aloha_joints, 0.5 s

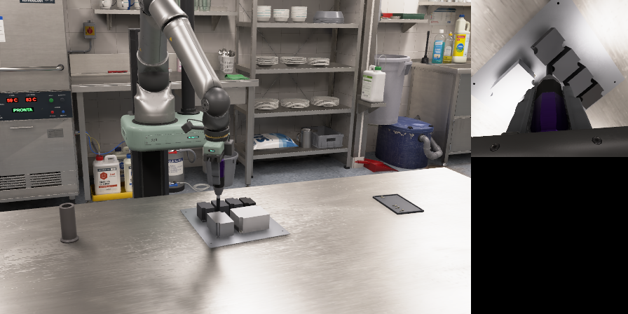R joints 10 43 24 105 -16 43 -36, 517 94 146, -12 7 -99, -84 52 14, 31. Torso joints 584. Base. Camera 1755 -285 595, -90 31 -29, 32 95 2
[0.174, 0.748, 0.425, 1.831, -0.280, 0.745, -0.625, 0.28, 0.584, 0.000, 0.000, 0.000]

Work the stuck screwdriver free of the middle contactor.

[0.177, 0.755, 0.427, 1.827, -0.275, 0.747, -0.626, 0.00, 0.583, 0.000, 0.000, 0.000]
